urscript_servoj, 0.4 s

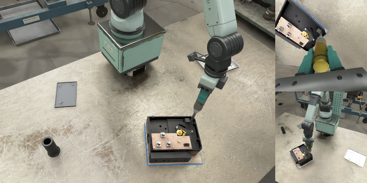R joints -12 29 -11 110 9 36 -23, 468 -2 239, 9 0 -100, -33 94 -3, 33. Camera 662 -489 829, -46 40 -80, 57 82 8
servoj([-0.2145, 0.5138, -0.1929, 1.9219, 0.1530, 0.6344, -0.4066])
rq_move(165)

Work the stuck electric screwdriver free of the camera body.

servoj([-0.2094, 0.5299, -0.1877, 1.9284, 0.1535, 0.6192, -0.4182])
rq_move(255)
